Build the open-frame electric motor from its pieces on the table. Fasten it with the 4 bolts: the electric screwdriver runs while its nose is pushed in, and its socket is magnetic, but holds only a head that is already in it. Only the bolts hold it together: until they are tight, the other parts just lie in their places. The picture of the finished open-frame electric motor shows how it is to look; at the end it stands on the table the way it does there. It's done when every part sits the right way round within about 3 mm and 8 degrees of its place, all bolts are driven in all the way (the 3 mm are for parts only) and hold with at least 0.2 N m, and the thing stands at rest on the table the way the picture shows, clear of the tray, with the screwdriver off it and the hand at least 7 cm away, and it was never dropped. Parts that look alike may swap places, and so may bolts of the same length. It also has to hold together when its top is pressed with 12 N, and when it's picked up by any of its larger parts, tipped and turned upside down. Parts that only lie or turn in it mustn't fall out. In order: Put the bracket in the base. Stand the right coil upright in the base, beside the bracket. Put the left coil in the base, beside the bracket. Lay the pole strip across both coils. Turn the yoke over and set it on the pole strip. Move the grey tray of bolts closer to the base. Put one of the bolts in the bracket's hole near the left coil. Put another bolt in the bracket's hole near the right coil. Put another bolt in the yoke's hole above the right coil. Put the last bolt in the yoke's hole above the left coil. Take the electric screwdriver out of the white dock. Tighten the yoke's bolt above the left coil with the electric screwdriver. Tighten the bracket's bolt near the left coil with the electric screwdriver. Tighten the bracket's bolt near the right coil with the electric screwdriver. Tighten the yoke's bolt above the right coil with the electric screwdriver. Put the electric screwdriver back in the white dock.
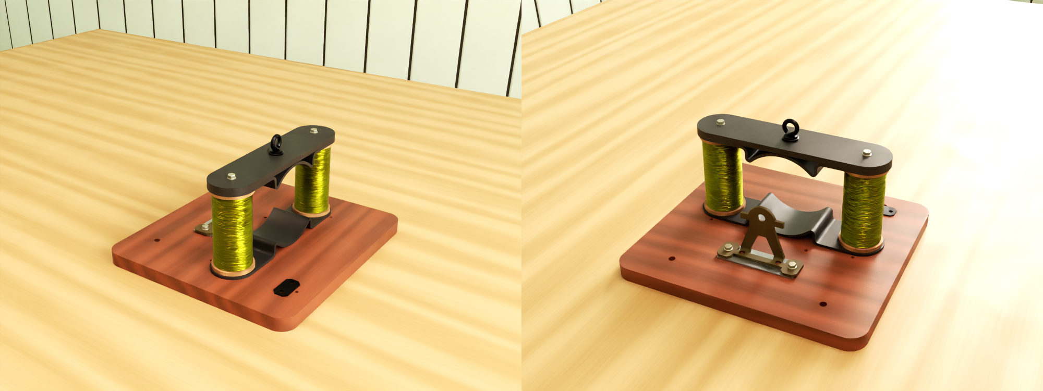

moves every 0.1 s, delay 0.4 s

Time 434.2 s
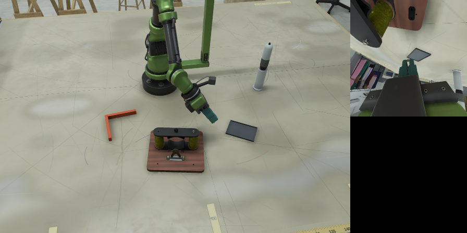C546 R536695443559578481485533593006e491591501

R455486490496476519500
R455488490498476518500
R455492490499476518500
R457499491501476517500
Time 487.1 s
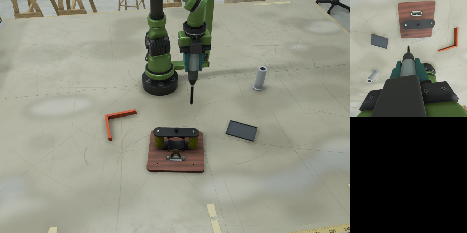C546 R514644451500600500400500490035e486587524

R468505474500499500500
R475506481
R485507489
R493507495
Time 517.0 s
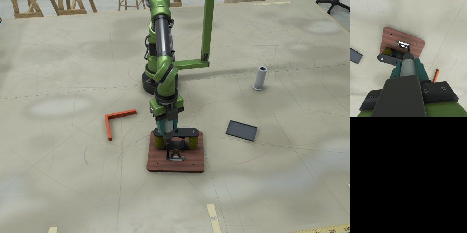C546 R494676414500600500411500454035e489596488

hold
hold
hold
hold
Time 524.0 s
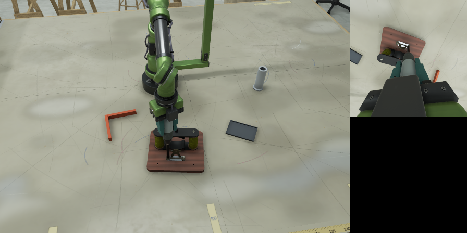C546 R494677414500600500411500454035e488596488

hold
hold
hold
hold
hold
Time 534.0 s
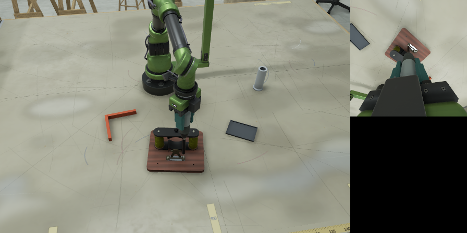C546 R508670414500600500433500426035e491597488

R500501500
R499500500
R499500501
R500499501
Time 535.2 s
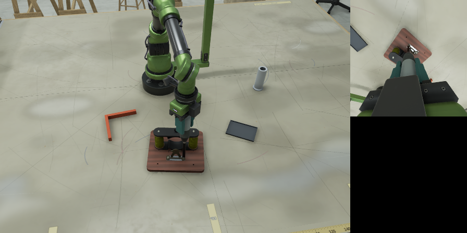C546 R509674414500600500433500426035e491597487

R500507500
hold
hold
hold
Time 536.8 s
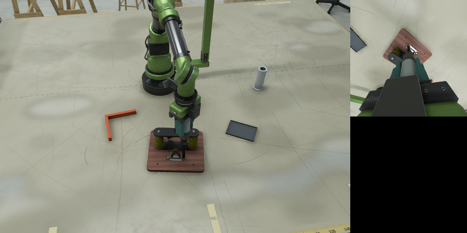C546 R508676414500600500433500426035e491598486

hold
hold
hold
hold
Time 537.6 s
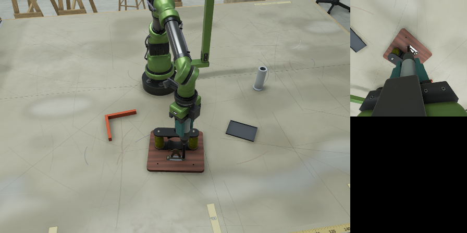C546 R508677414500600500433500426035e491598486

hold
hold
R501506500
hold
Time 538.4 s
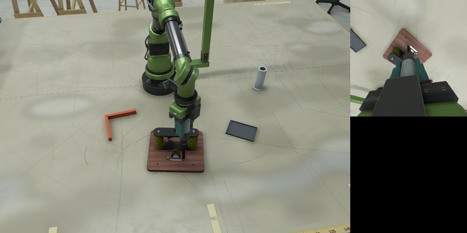C546 R508677414500600500433500426035e491598486

hold
hold
hold
hold
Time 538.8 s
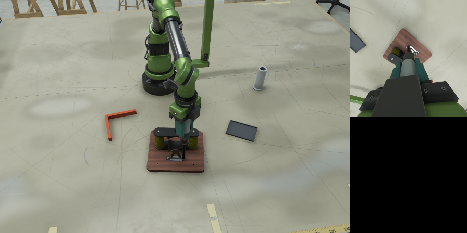C546 R508677414500600500433500426035e491598486

hold
hold
hold
hold
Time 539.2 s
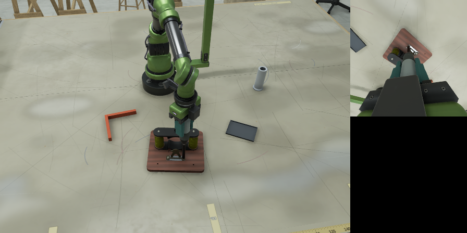C546 R508677414500600500433500426035e491598486

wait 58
R501505500
R501501501
R501496501
R501488501
R501479501
R501470500
R500469499
R503465503500503500500
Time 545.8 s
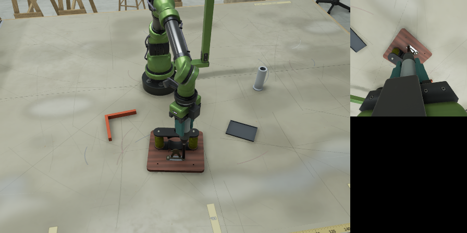C546 R508676414500600500433500426035e491597486

R507460510500507500500
R511463518500509500500
R514470525500509500500
R515480526500507500500
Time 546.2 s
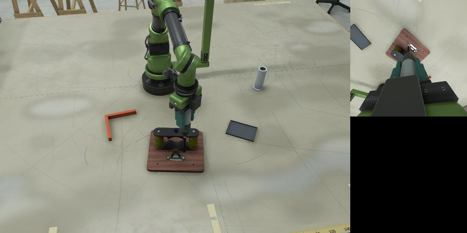C546 R509665414500600500433500426035e491596488

R513488523500506500500
R510496515
R506501508
R502503503
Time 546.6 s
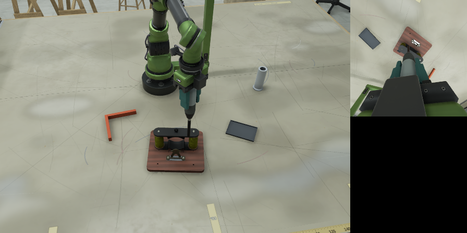C546 R514649423500600500424500435035e491592498

hold
hold
hold
hold
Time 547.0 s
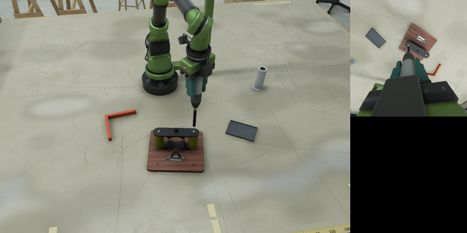C546 R518648428500600500421500438035e491591501

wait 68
R500500500
R500503499
R499507499
R499509500
R500509500500501500500
R500507500
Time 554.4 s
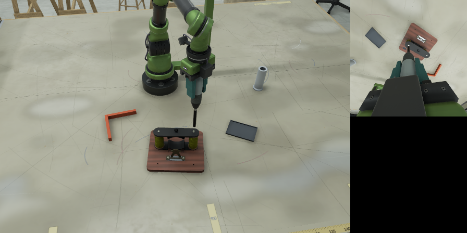C546 R518649428501600500421500438035e491591501

R500505501
R500502500
R500501500
hold
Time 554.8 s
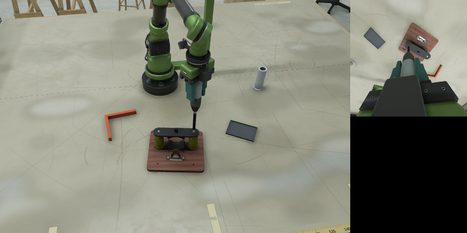C546 R518653428501600500421500439035e491591501

R499500500
hold
hold
R501499500
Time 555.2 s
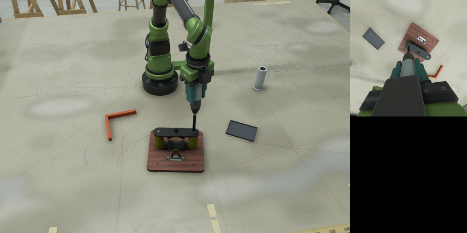C546 R518655428500600500421500439035e491591501

hold
R502500500
hold
R501502500
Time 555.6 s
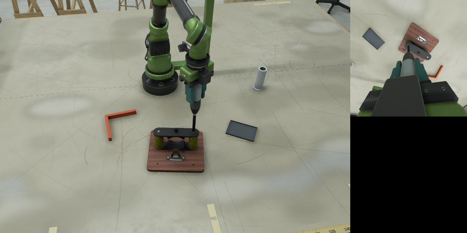C546 R517655428501600500421500439035e491591501

R500504500
R500505500
R500507500
R500506500
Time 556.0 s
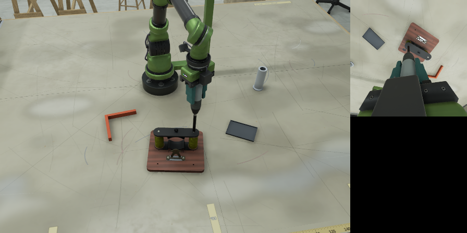C546 R518655428500600500421500439035e491591501

hold
hold
hold
hold
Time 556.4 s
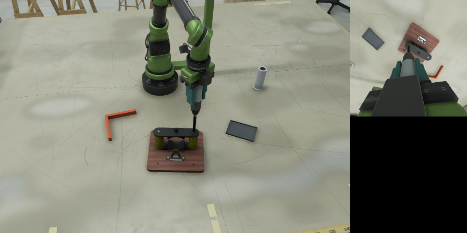C546 R518656428500600500421500439035e491591501

hold
hold
R500505500
hold
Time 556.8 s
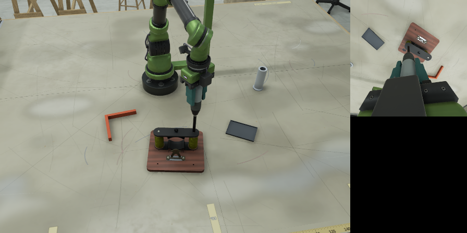C546 R518656428500600500421500439035e492591501

R500505500
R500505500
hold
R500506500
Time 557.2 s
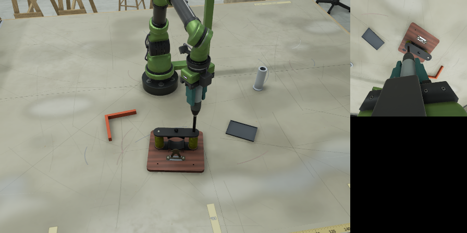C546 R518656428500600500421500439035e491591501

hold
hold
hold
hold
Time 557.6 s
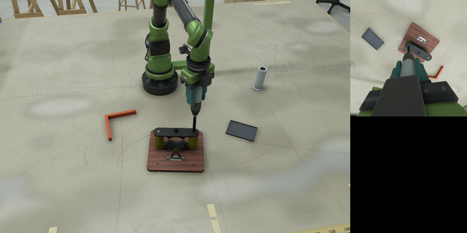C546 R518657428500600500421500439035e492591501

hold
hold
hold
hold
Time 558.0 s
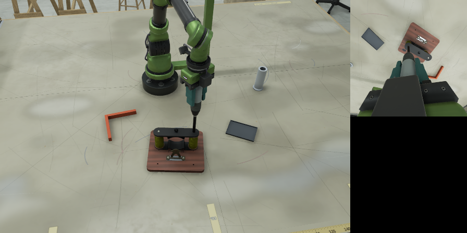C546 R518657428500600500421500439035e492591501

R500505500
hold
R500506500
hold
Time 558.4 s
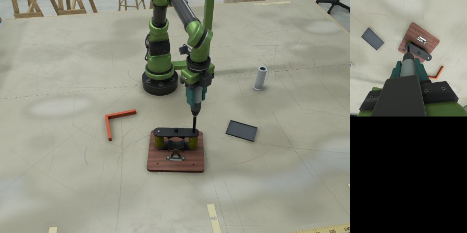C546 R518657428500600500421500439035e492591501

R500505500
hold
hold
R500505500
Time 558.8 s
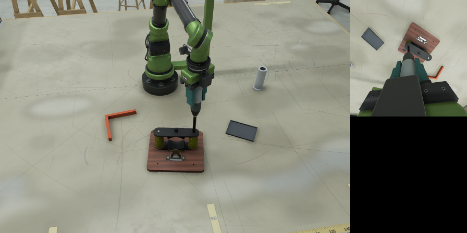C546 R518657428500600500421500439035e492591501

hold
R500505500
hold
R500505500
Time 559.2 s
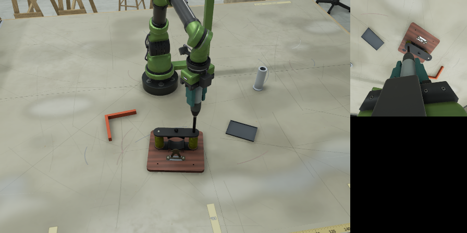C546 R518657428500600500421500439035e492591501

hold
hold
hold
hold
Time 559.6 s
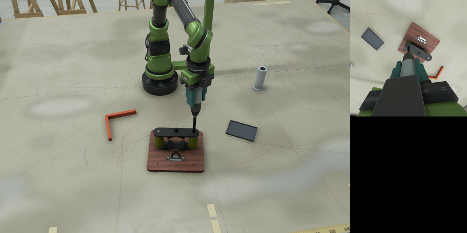C546 R518657428500600500422500438035e492591501

hold
hold
hold
hold
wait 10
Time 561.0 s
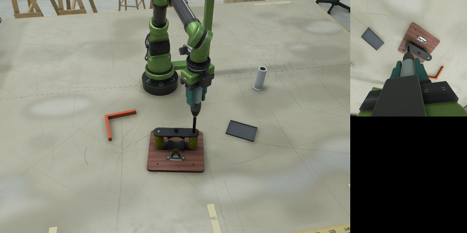C546 R518657428500600500421500439035e492591501

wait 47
R500503500
R499498500
R500489500
R501480500
R509473500499498500500
R521472500499495500500
R533476501500490500500
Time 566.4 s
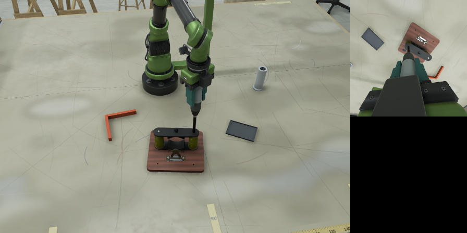C546 R518657428500600500421500439035e491591501

R543480502500485500500
R549485506500483500500
R551489510500482500500
R551492513500482499500
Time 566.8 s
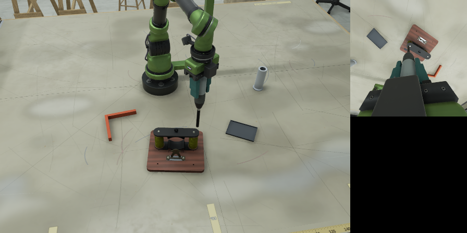C546 R522647428500600499423500436035e493591500

R550493516500482499500
R548494519500482500500
R547496523500482500500
R546498527500482499500
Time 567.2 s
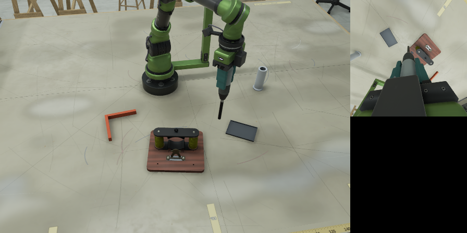C546 R545640431500600500444500417035e502596493

R545499531500482499500
R542500535500482500500
R537501539500482500500
R533502542500482500500
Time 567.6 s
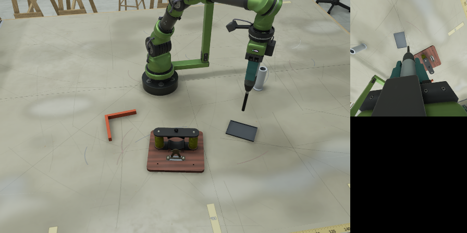C546 R564638438500600500465500406035e510599491

R531504544500482500500
R528505545500482500500
R524505545500482499500
R519505547500482499500
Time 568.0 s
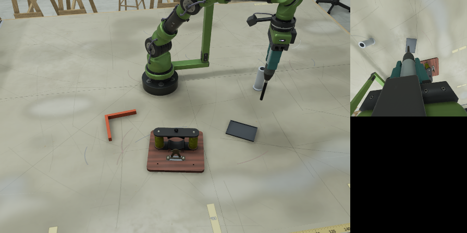C546 R582638453500600500491500400035e519602493

R515504551501482500500
R511505553501482500500
R507506552500482500500
R503507550500483500500
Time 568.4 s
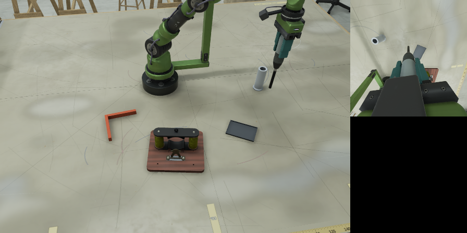C546 R594641472500600500519499402035e524603499

R501508547500484500500
R499508540500488500500
R497508532500493500500
R497508523501496500500e497498500
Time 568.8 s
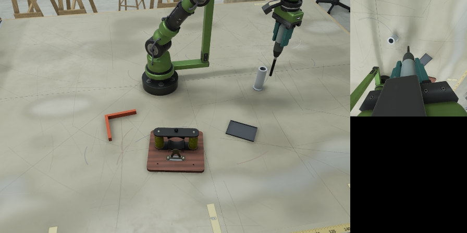C546 R600644497501600500548499412035e524600507

R498508513
R499506505
hold
hold
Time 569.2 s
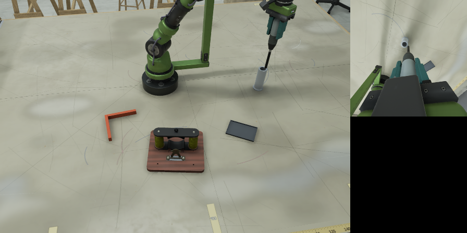C546 R600648514501600500561499420035e522598510

hold
hold
hold
hold
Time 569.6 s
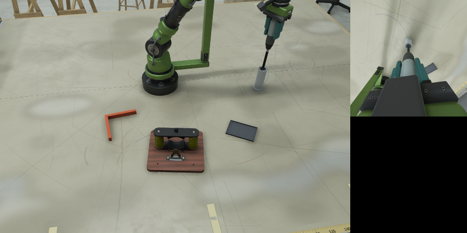C546 R599650516500600500561500421035e522598510

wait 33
R500500500
R500504500
R500508500
R501514499
R500519499
R500525500
R500529501e503503492
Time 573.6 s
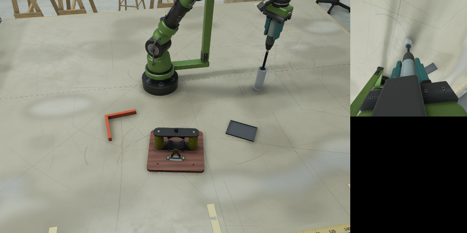C546 R599652516500600500561500421035e522598510

R500531500
R500530499
R500527500
R500523500
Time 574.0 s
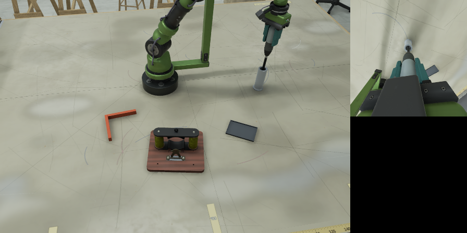C546 R599660516501600500561500421035e522598509

R500516500
R500509500
hold
R500500500
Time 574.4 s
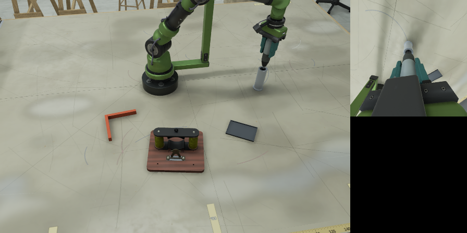C546 R600674516500600500561500421035e524601505

hold
hold
hold
hold
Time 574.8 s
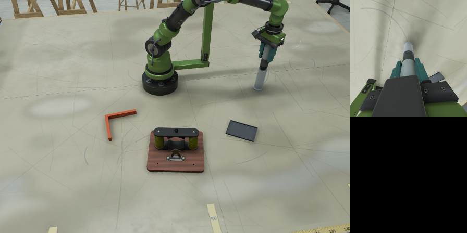C546 R599678516500600500561500421035e525601505

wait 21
R500499500500500500523
R500500500
hold
hold
hold
hold
hold
R500498500
R500494500
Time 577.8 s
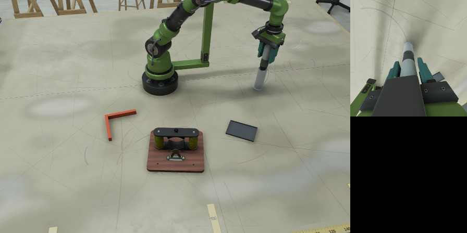C546 R600678516500600500561500421058e525601505

R499486500
R499477500
R500470500
R500468500
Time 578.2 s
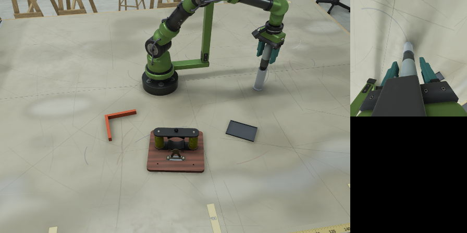C546 R600677516500600500561500421058e525601505

R500469500
R500473500
R500481500
R500488499
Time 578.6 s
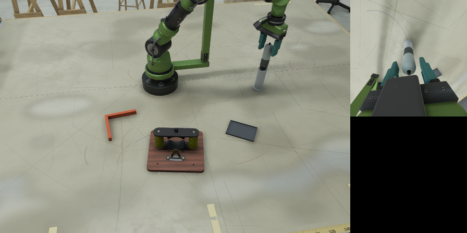C546 R599665516500600500561500421058e522599507

R501494499
hold
R500500500
hold
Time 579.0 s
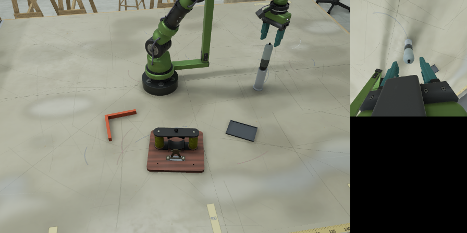C546 R599656516500600500561500421058e522598508

hold
hold
hold
hold
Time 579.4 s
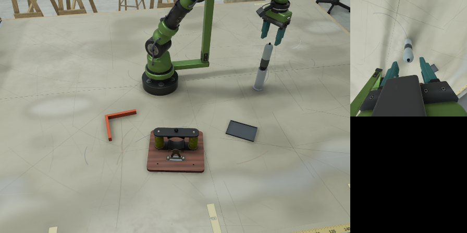C546 R599656516500600500561500421058e522598508

hold
hold
hold
hold
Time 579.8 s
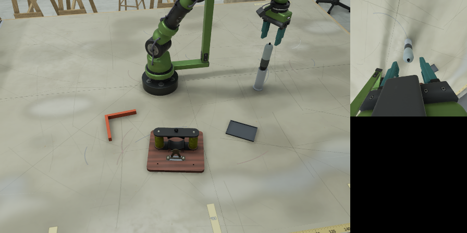C546 R599656516500600500561500421058e522598508

hold
hold
hold
hold
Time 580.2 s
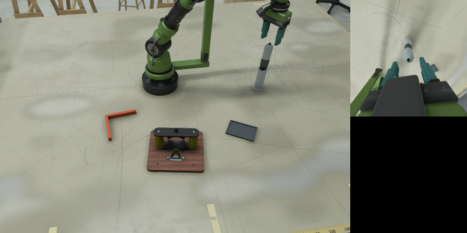C546 R599656516500600500561500421058e522598508

done
